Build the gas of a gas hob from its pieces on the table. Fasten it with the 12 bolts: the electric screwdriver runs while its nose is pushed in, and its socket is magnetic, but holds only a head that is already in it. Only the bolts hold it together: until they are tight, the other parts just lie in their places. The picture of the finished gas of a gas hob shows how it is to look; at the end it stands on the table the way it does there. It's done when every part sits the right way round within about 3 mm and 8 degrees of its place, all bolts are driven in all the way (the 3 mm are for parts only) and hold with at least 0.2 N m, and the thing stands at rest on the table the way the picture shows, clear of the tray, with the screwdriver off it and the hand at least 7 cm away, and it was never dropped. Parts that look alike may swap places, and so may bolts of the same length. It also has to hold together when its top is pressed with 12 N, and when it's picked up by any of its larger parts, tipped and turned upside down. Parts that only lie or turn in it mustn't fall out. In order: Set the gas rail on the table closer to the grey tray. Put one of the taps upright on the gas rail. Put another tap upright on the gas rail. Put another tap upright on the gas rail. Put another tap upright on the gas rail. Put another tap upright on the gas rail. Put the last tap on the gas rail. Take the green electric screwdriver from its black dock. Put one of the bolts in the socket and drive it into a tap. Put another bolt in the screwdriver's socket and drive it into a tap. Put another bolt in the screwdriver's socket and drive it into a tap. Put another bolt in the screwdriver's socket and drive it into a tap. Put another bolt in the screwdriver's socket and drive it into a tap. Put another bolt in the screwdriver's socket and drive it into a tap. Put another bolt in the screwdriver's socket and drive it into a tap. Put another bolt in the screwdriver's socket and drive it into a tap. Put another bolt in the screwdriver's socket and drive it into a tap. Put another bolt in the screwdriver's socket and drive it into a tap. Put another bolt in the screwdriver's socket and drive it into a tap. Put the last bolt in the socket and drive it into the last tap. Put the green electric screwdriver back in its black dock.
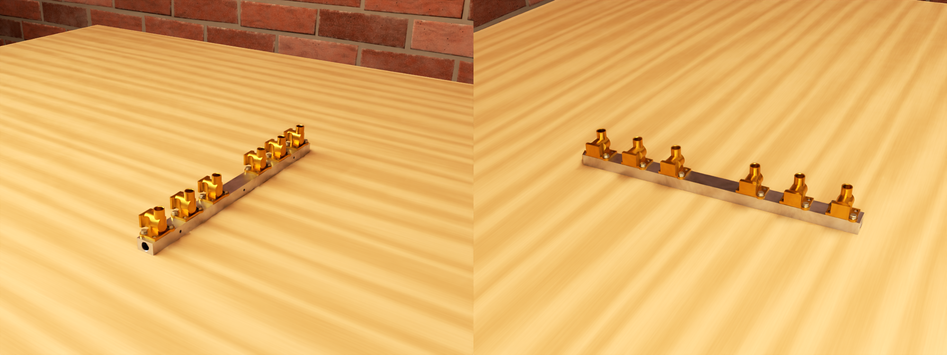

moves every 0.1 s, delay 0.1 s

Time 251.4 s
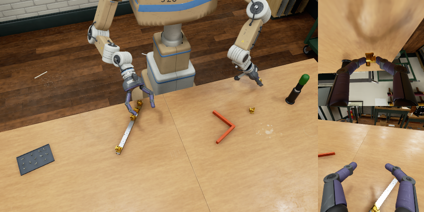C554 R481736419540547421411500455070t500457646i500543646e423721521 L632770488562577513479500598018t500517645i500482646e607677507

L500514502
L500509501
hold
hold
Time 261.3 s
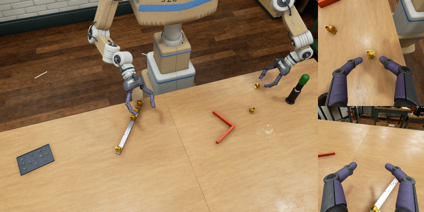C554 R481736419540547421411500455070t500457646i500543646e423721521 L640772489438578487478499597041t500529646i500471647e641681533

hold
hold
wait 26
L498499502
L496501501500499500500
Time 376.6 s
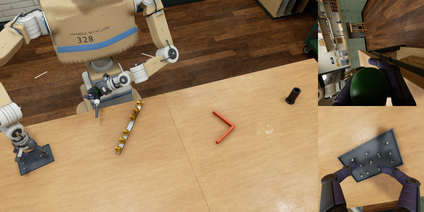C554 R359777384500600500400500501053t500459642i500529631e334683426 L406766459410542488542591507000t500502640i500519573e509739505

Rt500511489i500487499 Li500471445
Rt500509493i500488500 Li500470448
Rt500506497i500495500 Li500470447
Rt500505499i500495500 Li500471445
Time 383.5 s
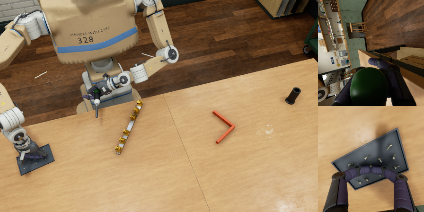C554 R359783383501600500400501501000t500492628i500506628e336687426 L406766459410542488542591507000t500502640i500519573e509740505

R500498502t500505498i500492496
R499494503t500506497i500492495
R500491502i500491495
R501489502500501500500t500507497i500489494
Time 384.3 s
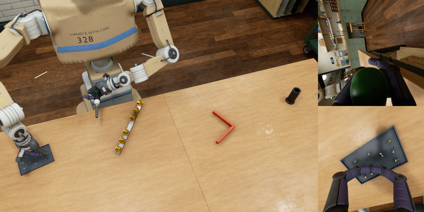C554 R362777384501600500401501514000t500493629i500506630e335684426 L406766459410542488542591507000t500502640i500519573e509739505

R536488513500543500500
R538489514500545500500e523495495
R538489514500546500500e527489496 Le500499499
R538488513500546500500
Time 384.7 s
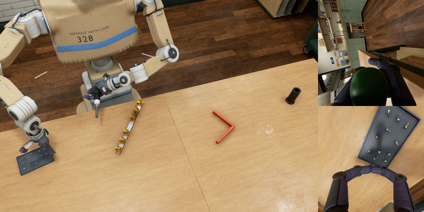C554 R376772389500600499427501568000t500493629i500506630e340684425 L406766459410542488542591507000t500502640i500519573e509738505

R537490514501547500500e528494497 L501501502
R539487513500547500500e531490499 Le500498498
R538489514500546500500e532492500
R537489515501546500500e531495501
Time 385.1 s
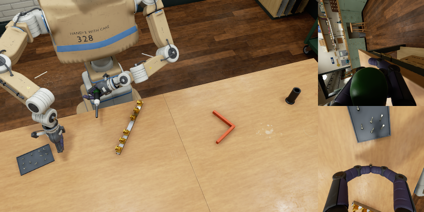C554 R392769394499600499483500599000t500493629i500506630e351679424 L406766459410542488542591507000t500502640i500519573e509738505

R538486514500547499500e532490503
R536490515500546500500 Le501501498
R537489514500547500500e534495506
R538489514501547500500e536493508
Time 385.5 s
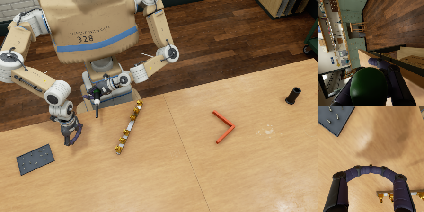C554 R408765399499600500548500588000t500493629i500506630e363676424 L406766459410542488542591507000t500502640i500519573e509738505

R538487513500546500500e537491510
R538489514500546500500e536495511
R533491515500541500500 L500498499
R526492515500533500500e524498510 L501499495
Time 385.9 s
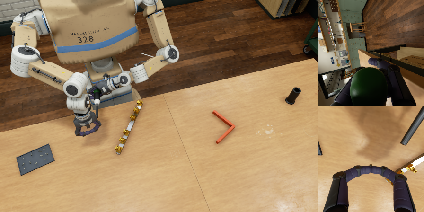C554 R423760404499600501591501541000t500493629i500506630e377673428 L406766459410542488542591507000t500502640i500519573e509739505

R516494513500522499500 L502497490
R507497509500511499500 L502498487
R502498506500504499500 L501498487
L501498490
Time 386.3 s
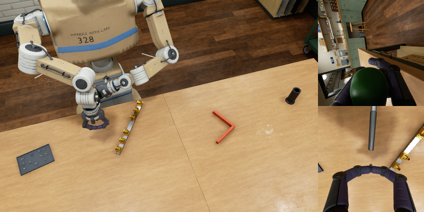C554 R430759408500600501599500514000t500493629i500506630e383672430 L407766455410542488542591507000t500502640i500519573e508738502

R499498502 L501498495
L501498499
hold
hold
hold
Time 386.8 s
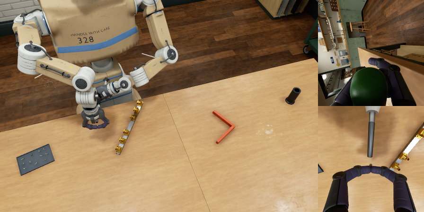C554 R430759409500600501599500514000t500493629i500506630e383672430 L407766452410542488542591507000t500502640i500519573e507736501

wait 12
Rt500507496
hold
hold
hold
L500499500
L500499497500499499500
L499498495
Ri500487491 L499497493500498500500
L500497494
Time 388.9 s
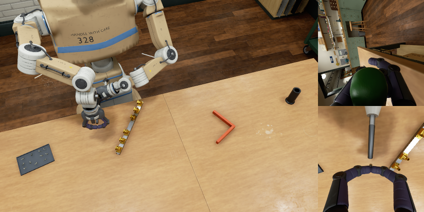C554 R430759409500600501599500514000t500493629i500506630e383672430 L407766451410543488542590508000t500502640i500519573e507736500

L500498494500499499500
L500498496
hold
hold
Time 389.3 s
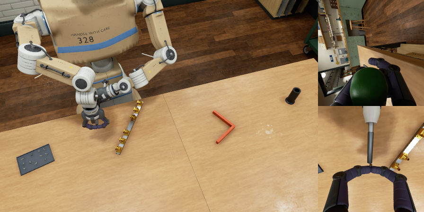C554 R430759409500600501599500514000t500493629i500506630e383672430 L406766448410542487542591509000t500502640i500519573e506735499

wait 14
Rt500508494i500485488
Rt500509494i500484488 L501498500
L502497498
L502497497
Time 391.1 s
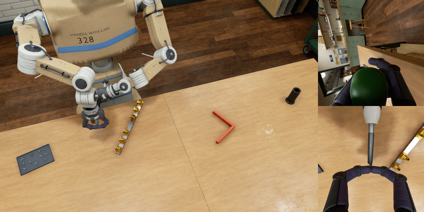C554 R430759409500600501599500514000t500493629i500506630e383672430 L407766448411543487542590509000t500502640i500519573e506735499

L501498496
R499499503500500501500 L501498495
L501498494
L501498494
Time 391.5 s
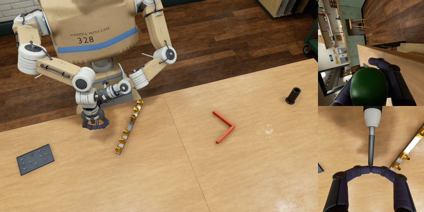C554 R430759408500600501599500514000t500493629i500506630e383672430 L407766446411543486542590509000t500502640i500519573e505735498

R499499503500500500500 L501497495
L501497497
hold
hold
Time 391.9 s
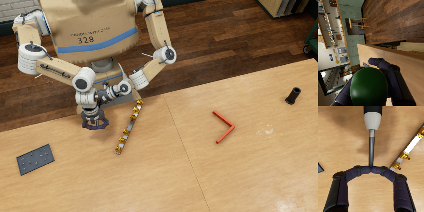C554 R430759408500600500599500514000t500493629i500506630e383672430 L407766445411543485542590508000t500502640i500519573e505734498

L501497500
L500497502
Ri500485488 L500498503
R500499504t500508495 L500498503
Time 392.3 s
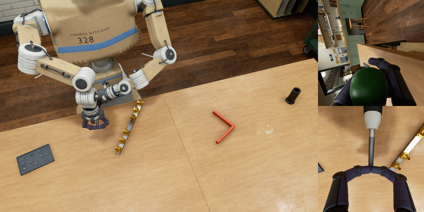C554 R430759408500600500599500514000t500493629i500506630e383672430 L407766445411543485542590508000t500502640i500519573e505734498

Rt500509494 L500498502
Ri500484487
L500498501
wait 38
Rt500505497i500490493
Rt500501500i500499500
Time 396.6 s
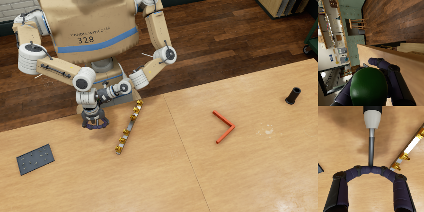C554 R430759408500600501599500514000t500493629i500506630e383672430 L407766446411543486542590509000t500502640i500519573e505735498

Rt500498500i500502500
Rt500496500i500504500
Rt500490500i500511500
Rt500486502i500512501
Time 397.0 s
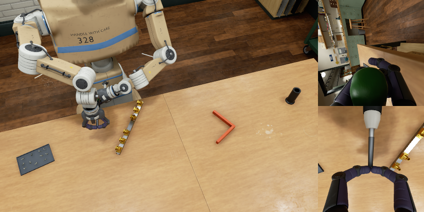C554 R430759409500600501599500514001t500491629i500508630e383672430 L407766446411543486542590509000t500502640i500519573e505735498

Rt500486502
Rt500495500
Rt500501499
hold
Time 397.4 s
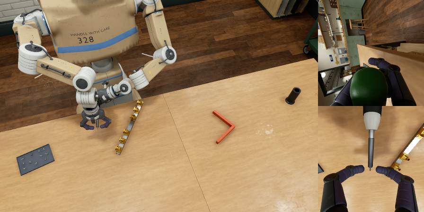C554 R430759409500600501599500514024t500478631i500518631e383672430 L407766446411543486542590509000t500502640i500519573e505734498

hold
hold
R499499501500501499500 L501497504500499500500
R500499499501503496500 L502494509502497501500
R501499500504507491500 L507488516506495503500
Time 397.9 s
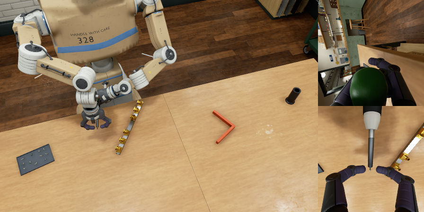C554 R430759409500600501599500514022t500480630i500519631e383672430 L407765446410542486541591509000t500502640i500519573e505735498

R502499506508514483500 L513478521511491506500
R502500513513521476500t500489502i500511500 L520469524516487509500
R503500521516526471500t500485505i500522512 L526462522520484512500
R505500528519530470500t500491501i500509500e424541494 L531458518523482515500e528505533
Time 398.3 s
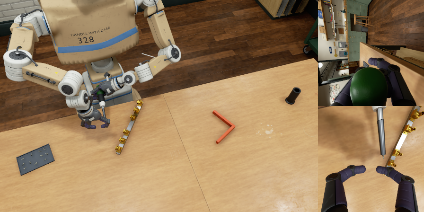C554 R431759410522597508598479495025t500479630i500520631e367677425 L412758453409538481532591527000t500502640i500519573e513739507

R508501533522531472500t500493503i500514510 L534458514524483517500
R513502538525533475500t500486511i500516508 L538458509526483519500
R519504541526533479500t500474513i500532510 L540462504526484520500
R524504543525532482500t500464510i500530506 L542465499526485522500
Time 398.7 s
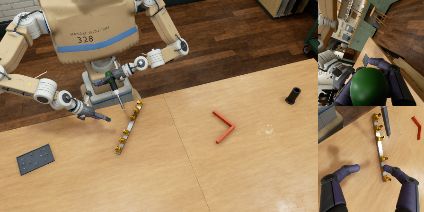C554 R436760423562577515570454446059t500464636i500540642e340695425 L426741459409526468501579562000t500502640i500519573e524741520

R528506545524532485500t500471504e493543512 L545469494527485524500
R531507546524531487500i500514499 L548474490529485527500
R533506545522530489500t500493499i500506499 L548481488529487528500
R534506544520530490500 L545490487526489527500
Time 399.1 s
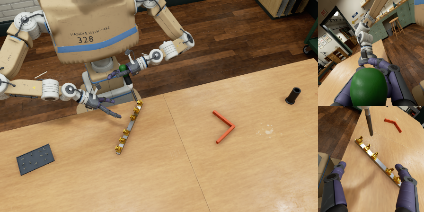C554 R448762440581559505529468410126t500428647i500570647e336712430 L444729456411512456465544583000t500502640i500519573e532740532

R535506544518530490500 L537500489520491522500
R532508540515528491500i500501500e536563542 L525507492513494515500
R526511534511524493500 L513509496507497508500
R518512525508518496500 L505507498503499503500
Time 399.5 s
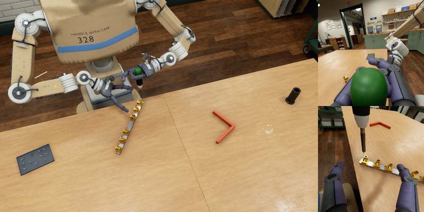C554 R462765456586549484487492401126t500425646i500574646e349735441 L460728451415499447447504584000t500502640i500519573e533742541

R508511514504511498500
R503507507501506498500
R500503503
hold
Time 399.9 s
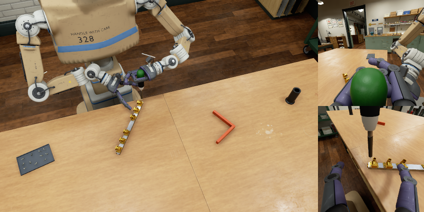C554 R467769462584547473469500405126t500425646i500574646e357748454 L461730451416498446446500584000t500502640i500519573e533742542

hold
L499498501501500499500
hold
R499499501
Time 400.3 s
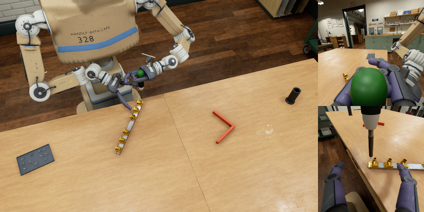C554 R467770462584546472469500405126t500425646i500574646e357748455 L461730451416498446446500584000t500502640i500519573e533742542

hold
hold
hold
hold
hold
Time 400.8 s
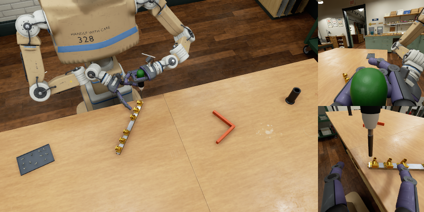C554 R467770462584546472468500405126t500425646i500574646e357748455 L461730451416498446446500584000t500502640i500519573e533742542

hold
hold
hold
hold
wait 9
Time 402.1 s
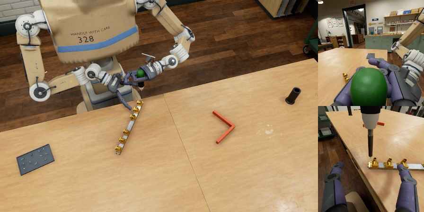C554 R467770462584546472468500405126t500425646i500574646e357748455 L461730451416498446446500584000t500502640i500519573e533742542

hold
hold
hold
hold
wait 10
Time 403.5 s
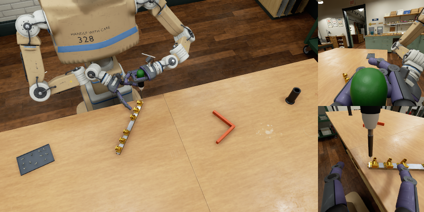C554 R467770462584546472468500405126t500425646i500574646e357748455 L461730451416498446446500584000t500502640i500519573e533742542

hold
hold
hold
hold
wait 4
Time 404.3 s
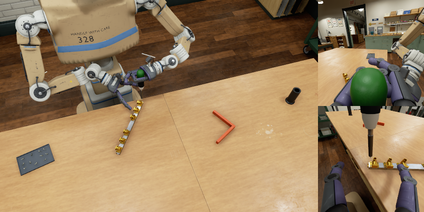C554 R467770462584546472468500405126t500425646i500574646e357748455 L461730451416498446446500584000t500502640i500519573e533742542

hold
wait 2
L500499500500500500500
L502500500501500501500
L504502500501500501500
